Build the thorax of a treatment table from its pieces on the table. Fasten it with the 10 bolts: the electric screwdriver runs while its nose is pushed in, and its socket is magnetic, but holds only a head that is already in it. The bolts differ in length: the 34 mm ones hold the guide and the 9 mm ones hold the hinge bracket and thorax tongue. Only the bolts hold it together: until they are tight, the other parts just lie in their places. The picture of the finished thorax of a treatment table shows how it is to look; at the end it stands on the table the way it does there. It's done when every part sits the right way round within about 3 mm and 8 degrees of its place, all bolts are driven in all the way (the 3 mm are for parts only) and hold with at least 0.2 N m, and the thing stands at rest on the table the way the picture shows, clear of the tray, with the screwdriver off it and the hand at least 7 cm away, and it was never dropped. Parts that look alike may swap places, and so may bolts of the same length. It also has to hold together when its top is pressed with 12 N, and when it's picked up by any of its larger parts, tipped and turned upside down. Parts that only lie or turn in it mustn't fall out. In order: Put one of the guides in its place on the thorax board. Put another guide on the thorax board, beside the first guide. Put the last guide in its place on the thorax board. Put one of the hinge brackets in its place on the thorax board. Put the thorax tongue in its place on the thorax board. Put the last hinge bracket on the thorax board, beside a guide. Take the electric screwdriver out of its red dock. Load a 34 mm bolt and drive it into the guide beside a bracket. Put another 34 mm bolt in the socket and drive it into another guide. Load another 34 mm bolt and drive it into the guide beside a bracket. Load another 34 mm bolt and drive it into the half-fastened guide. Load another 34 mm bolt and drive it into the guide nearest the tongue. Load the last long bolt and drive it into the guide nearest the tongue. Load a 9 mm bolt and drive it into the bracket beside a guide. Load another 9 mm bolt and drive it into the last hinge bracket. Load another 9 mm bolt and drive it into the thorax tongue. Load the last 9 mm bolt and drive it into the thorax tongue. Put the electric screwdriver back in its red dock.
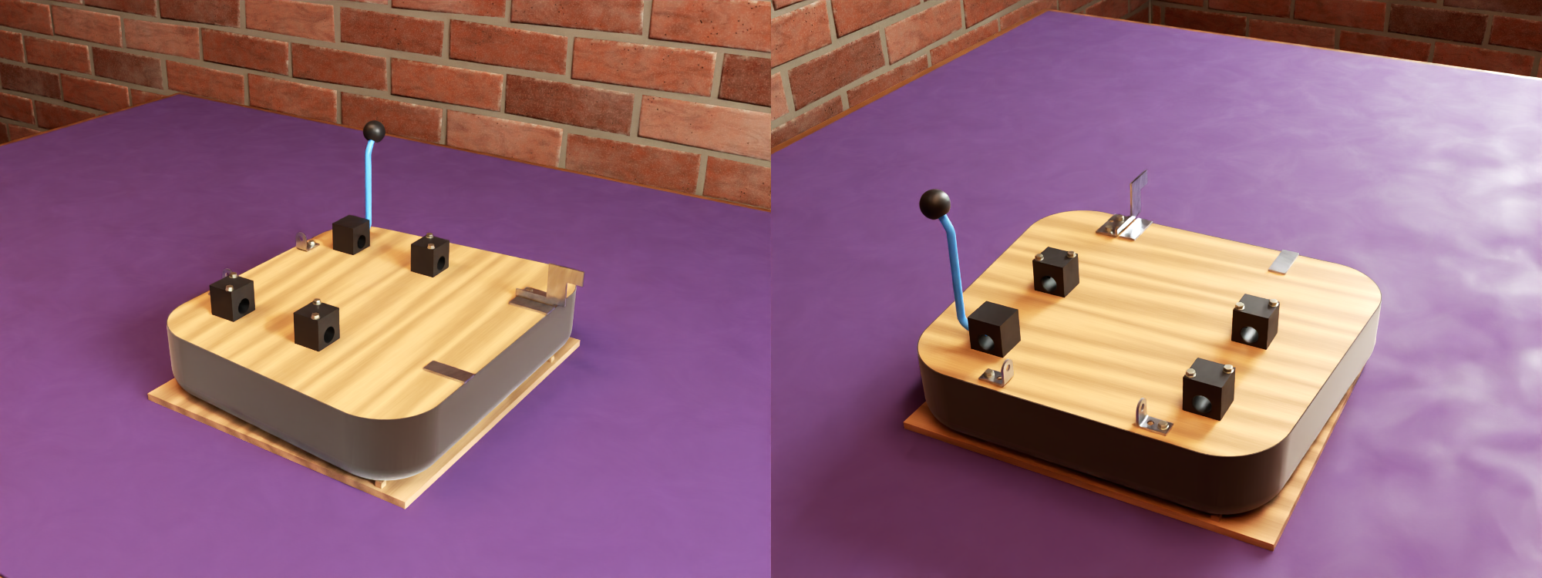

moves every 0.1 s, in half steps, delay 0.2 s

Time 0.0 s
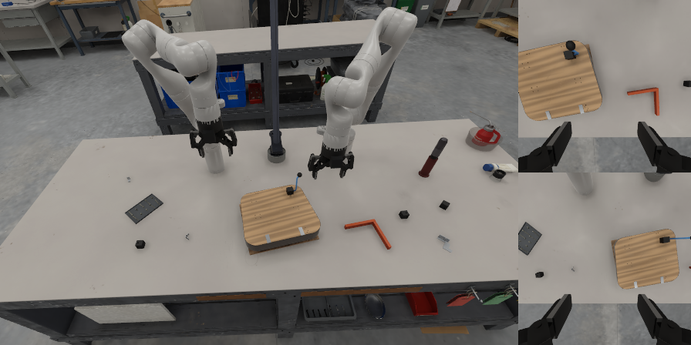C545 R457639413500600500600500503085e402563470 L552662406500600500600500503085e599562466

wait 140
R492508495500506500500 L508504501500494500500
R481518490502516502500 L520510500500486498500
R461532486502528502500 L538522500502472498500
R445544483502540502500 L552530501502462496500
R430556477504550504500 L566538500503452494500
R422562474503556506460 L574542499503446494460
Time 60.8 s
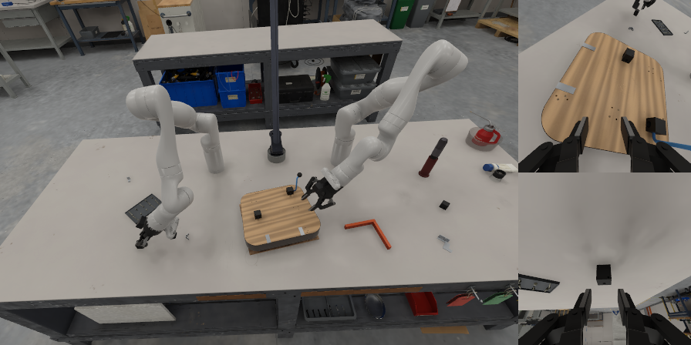C545 R370718382432573499499498400037e414592419 L538702408437577490454473584046e633580446

R498506500 L616506507523480488500
L618504507523480488500
L618498509523480486500
L616498507521478486500
L612504507521478486500
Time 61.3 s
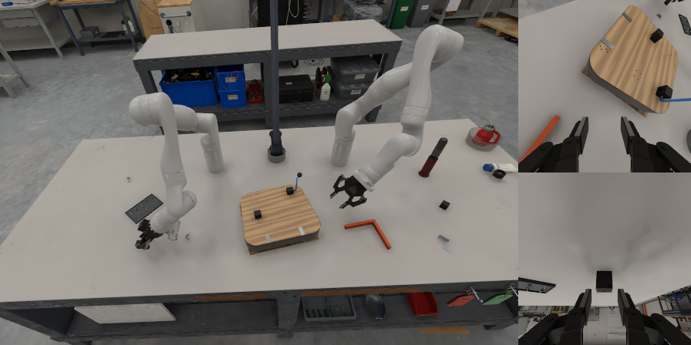C545 R369722382429570498503500400037e415595416 L568702410446584496437462567046e633573458

L610508505521478486500
L608510505521478486500
L608510507519478486500
L610512509520476484500
L614512507520476484500
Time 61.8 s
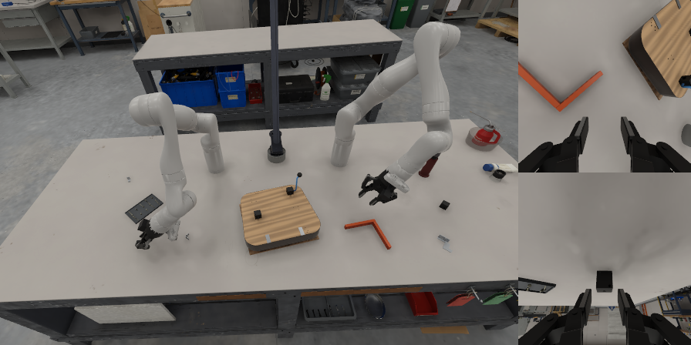C545 R369722382429570498503500400037e415595416 L600702412456590503419459542046e632571462

L614512507517476486500
L616514507518476484500
L614518505518478484500
L610520503516478483500
L608518505516476483500
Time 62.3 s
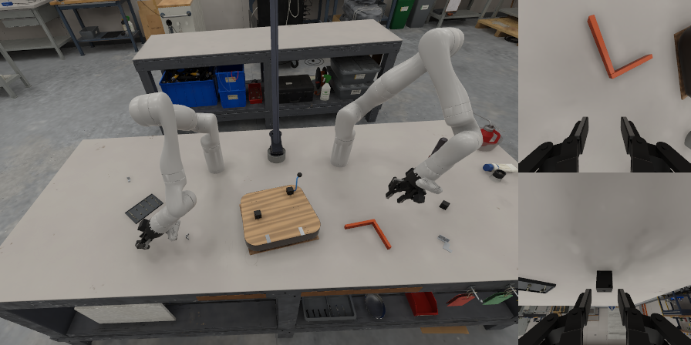C545 R369722382429570498503500400037e415595416 L629705414467594509408466517046e636574459

L608516505516476483500
L610520503514476481500
L612522503514476481500
L614522507512476481500
L612520507512476483500
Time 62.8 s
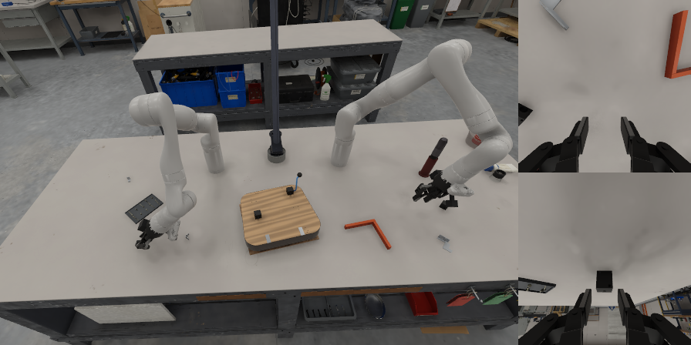C545 R369722382429570498503500400037e415595416 L655709415476596516403477495046e642582451

L608518507512478483500
L592514503510482485500
L574512503505484486500
L552510505505488490500
L534508503503494492500
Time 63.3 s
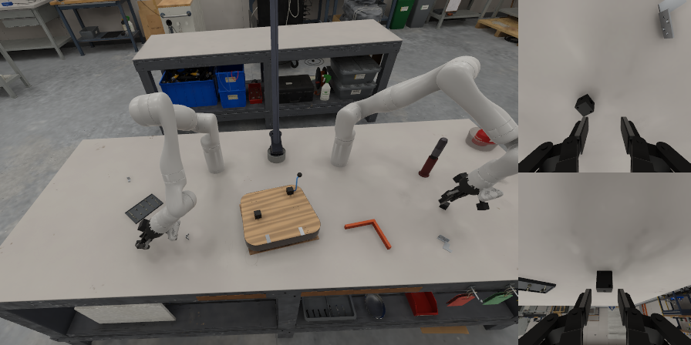C545 R369722382429570498503500400037e415595416 L686714417488597523405495471046e650593444

L516504500500498496500
hold
hold
L500500500
hold
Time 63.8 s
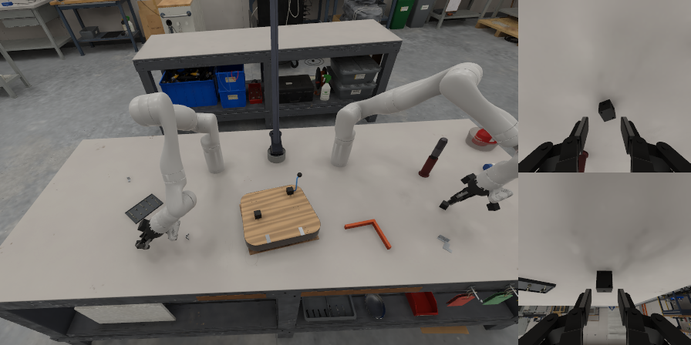C545 R369722382429570498503500400037e415595416 L694716417491597524406500465046e652596442

hold
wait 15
R496506500
R494512499
R490520501
R492520501
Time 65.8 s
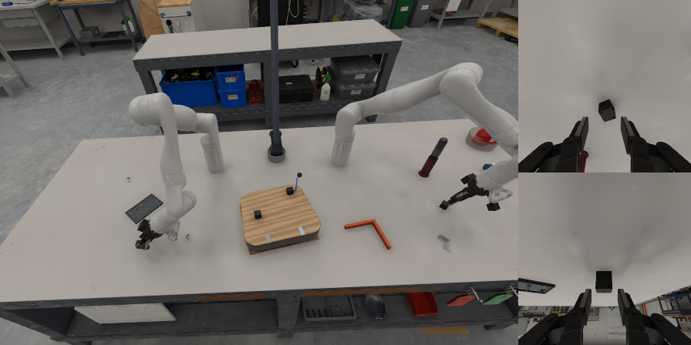C545 R369722382429570498503500400037e415595416 L694716417491597524406500465046e652596442

R492518501
R494514499
hold
hold
hold
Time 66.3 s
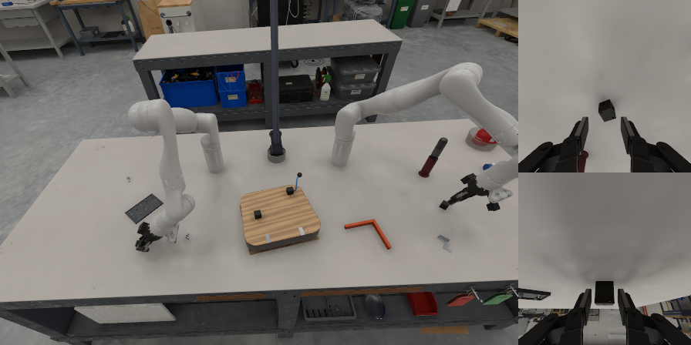C545 R367727382429570498503501400037e414599414 L694716417491597524406500465046e652596442

hold
hold
R500500500
hold
R500500500500500500478
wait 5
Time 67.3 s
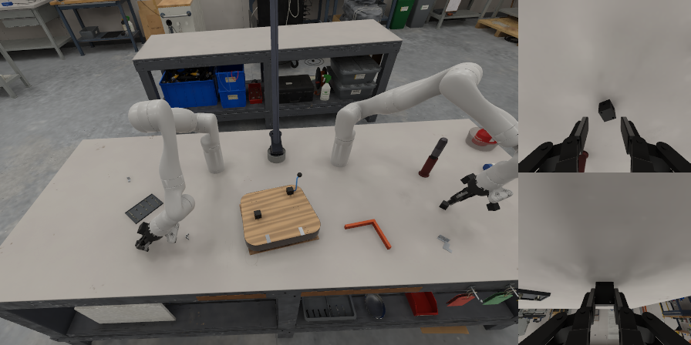C545 R366727382429570498503501400023e414599414 L694716417491597524406500465046e652596442

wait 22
R500496500
R502482500
R510466503496504500500
R529460509484514498500e512466525
R549464517474524499500
R560478522468528499500e567474515
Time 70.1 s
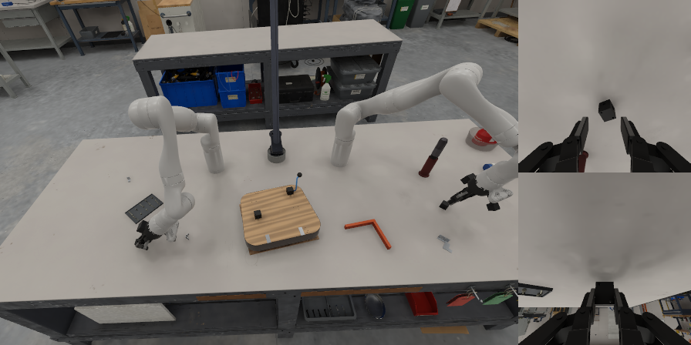C545 R367724383429571498502499400023e415596416 L694716417491597524406500465046e652596442

R564490522468530499500e591480511
R566494525466532499500e601484512
R568490525464534498500e607484520
R570488527462536498500e612486529
R576490527460538496500e615488535
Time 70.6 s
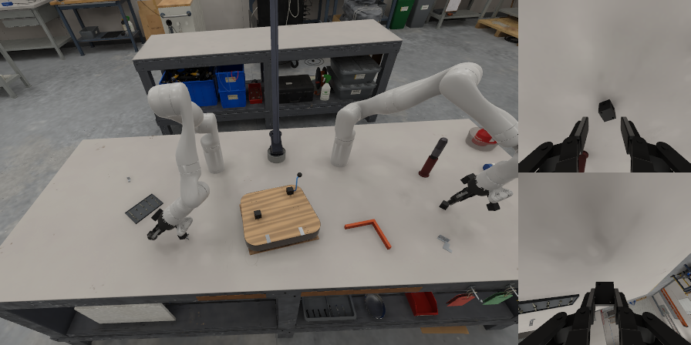C545 R382718388429571496477472407023e432589420 L694716417491597524406500465046e652596442

R579492530460538496500e621494542
R581488530458540496500e621496554
R581484530456542498500e618500564
R583484530456542496500e616504572
R586486528456540496500e611508577
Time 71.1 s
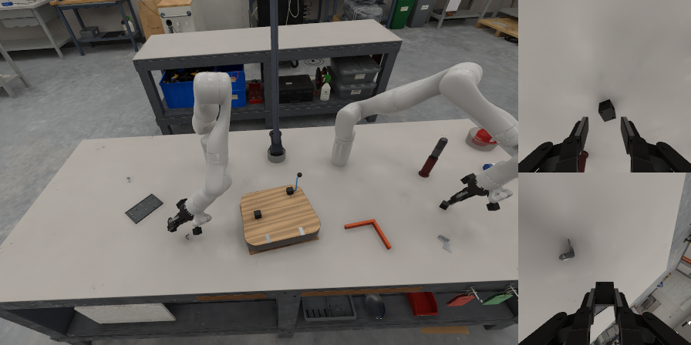C545 R400716395430571494450446432023e463586431 L694716417491597524406500465046e652596442

R586484528456540496500
R585482530458540496500
R584484528458540496500e561506570
R582488528458540496500
R580490528458540494500
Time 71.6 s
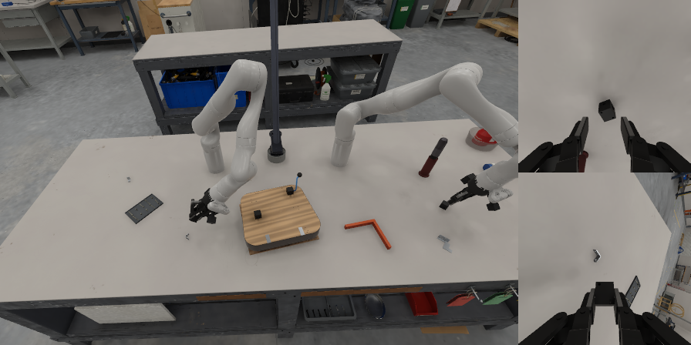C545 R422712403430571491431430483023e487586450 L694716417491597524406500465046e652596442

R579488530460540494500
R579486530460540494500
R579486532458540494500
R577486530458540494500
R580488528458540494500
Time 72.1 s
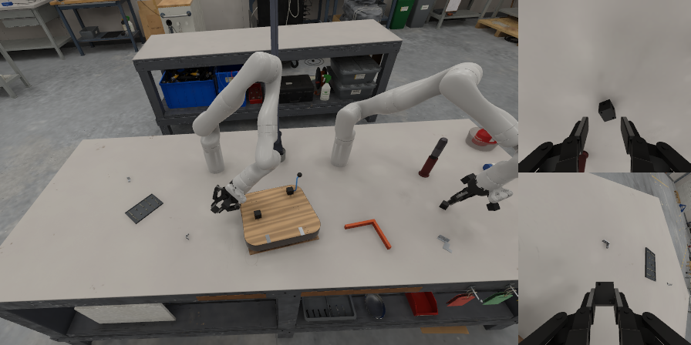C545 R446708412431571489431440540023e500589469 L694716417491597524406500465046e652596442

R582488526458540494500
R582488526459540492500
R578488524461540492500
R574488523461538492500
R566492525464536495500
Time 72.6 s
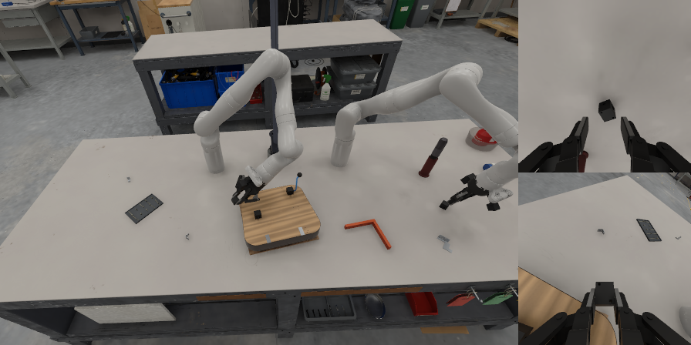C545 R468704420431571486451469581023e509593486 L694716417491597524406500465046e652596442

R556496522468530495500
R539504516478522496500
R517514510490510497500
R502516504498504500500
R498510502
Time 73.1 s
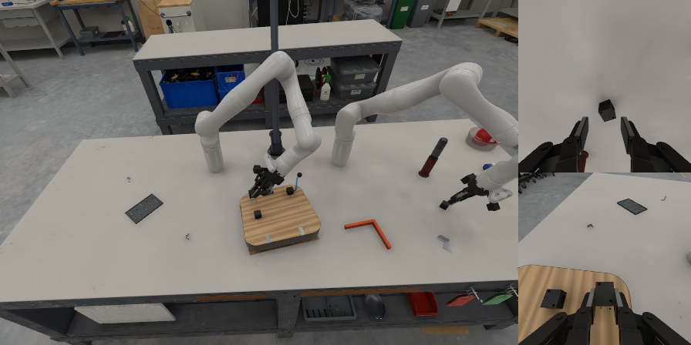C545 R484703425431571484476499597023e516601498 L694716417491597524406500465046e652596442

hold
hold
hold
hold
hold
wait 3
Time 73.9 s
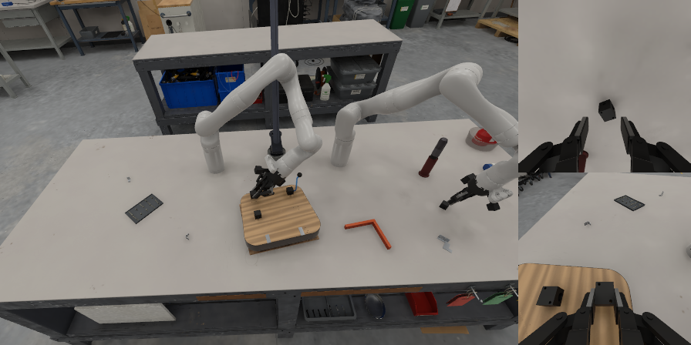C545 R485705426431571485478500598023e517603498 L694716417491597524406500465046e652596442

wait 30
R498510500498500500500
R498520502
R498526502
R500522500
R498516498
R500510498
R500506498
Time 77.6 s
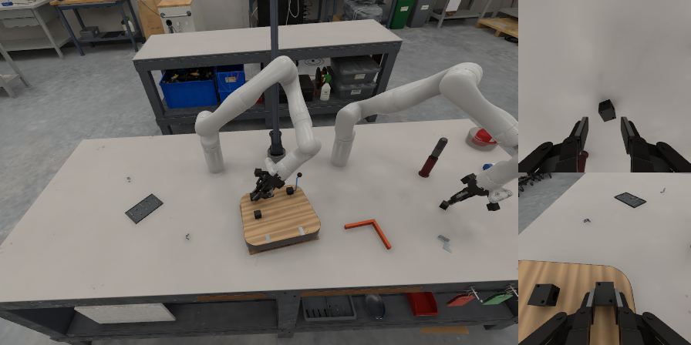C545 R484709426431571484478500598023e519605498 L694716417491597524406500465046e652596442

R502506500
R500506502
R500506502
hold
R500504500
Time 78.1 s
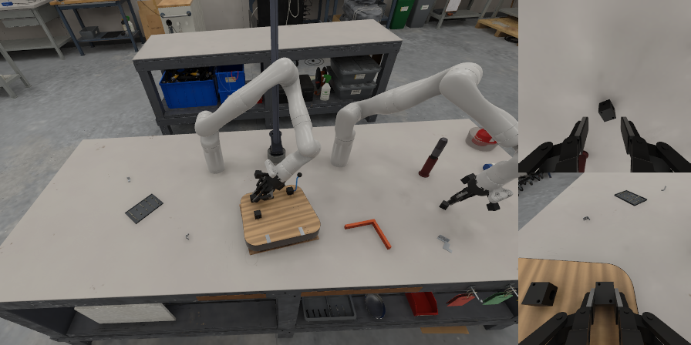C545 R484711426431571484478500598023e519607497 L694716417491597524406500465046e652596442

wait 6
R500502500
R500502500500500500515
R500502500500500500509
hold
hold
hold
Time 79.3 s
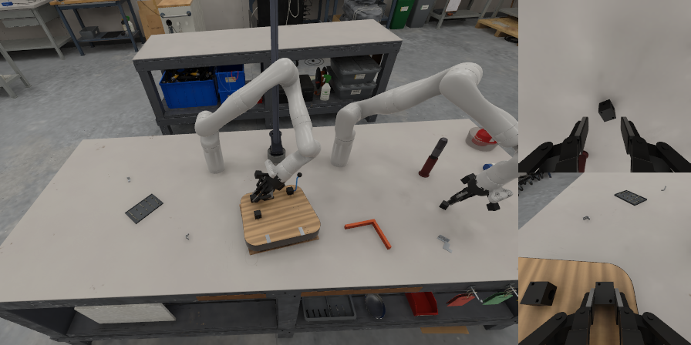C545 R485712426431571484478500598032e520607497 L694716417491597524406500465046e652596442

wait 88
R502496500 L498500500500498498500
R510486503 L496502502496492496500
R512474501500500498513 L493502505493482493500
R507468495501500492500 L495502512487472489500
R483470484501502486500 L493502513481466486500
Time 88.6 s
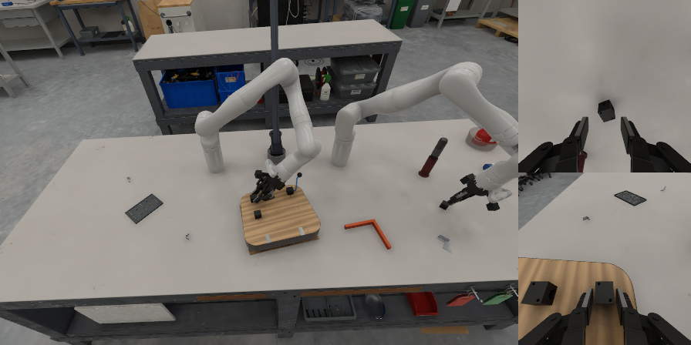C545 R485711427431571485478500598033e519606498 L694716417492597523407501463046e651595442

R450488473502504480500 L490502515479460486500
R423506462502504476500 L490506515479460488491
R414512457503502472500 L493516511483470490500
R414510453503502472500 L495524510488480495500
R410512455505504472500 L498524504
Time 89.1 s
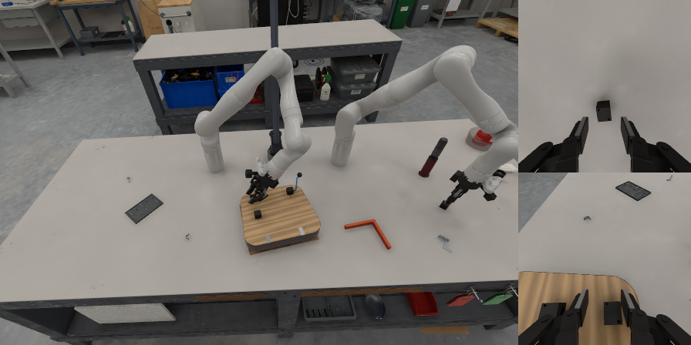C545 R477706421441580487480501598046e510594492 L692717420498600506424502435046e646585450

R410512457505504472500 L500518500
R410512457503502472500 L500510500498500500500
R412510455503502474500
R416510460502504476500
R419510462502504476500
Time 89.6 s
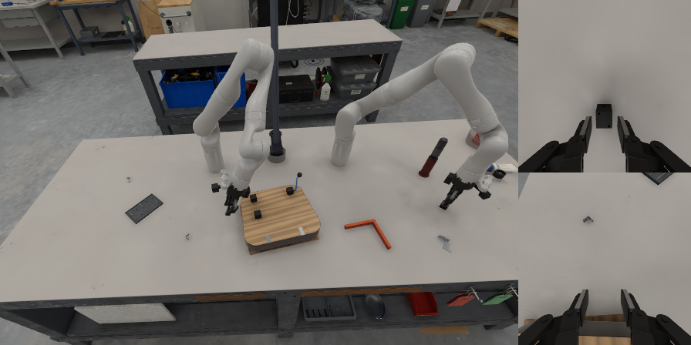C545 R454710409462592492483502599046e490579470 L691722422500600501430500429037e647585452

R419508466502504476500
R419506464502504476500
R423504464504504476500
R425504467504504478500
R431504467502502480500
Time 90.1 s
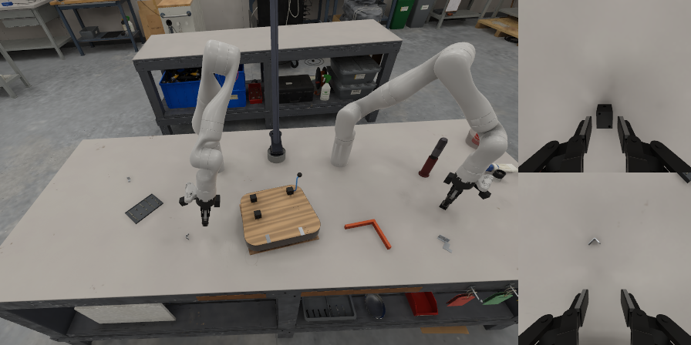C545 R432712399482598496487502599046e463573450 L691722422500600500430500429037e647585452

R440508472504502482500
R456508480503502486500
R471506487501502490500
R487502493
hold
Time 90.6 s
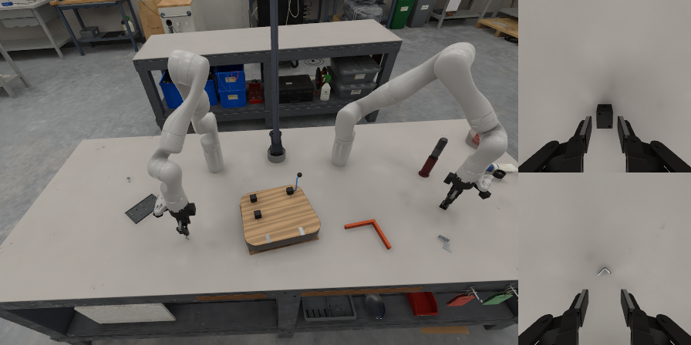C545 R415714392498600500489500599046e442575437 L691722422500600500430500429037e647585452

hold
hold
hold
R500500500
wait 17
L500508500
L500516500
L498524500
